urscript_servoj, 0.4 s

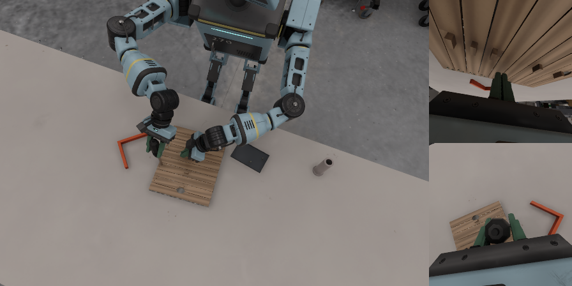R joints 132 23 -102 79 -111 72 -108, 699 -141 940, 54 -10 -83, -18 -98 0, 35. L joints 102 12 -78 68 85 -55 -30, 629 -61 812, 17 -59 -79, 98 20 6, 2. Torso joints 353. Base. Camera 1010 138 1811, -42 -8 -90, -28 96 5
servoj([2.2990, 0.3994, -1.7782, 1.3859, -1.9290, 1.2513, -1.8887]) # right
rq_move(174) # right
servoj([1.7841, 0.2136, -1.3586, 1.1911, 1.4841, -0.9564, -0.5268]) # left
rq_move(251) # left
set_torso([0.353])
set_base([0.000, 0.000, 0.0000])

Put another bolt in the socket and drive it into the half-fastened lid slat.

servoj([2.2938, 0.4000, -1.7801, 1.3850, -1.9293, 1.2467, -1.8872]) # right
rq_move(255) # right
servoj([1.7419, 0.1690, -1.3359, 1.1087, 1.5039, -0.9238, -0.5331]) # left
rq_move(255) # left
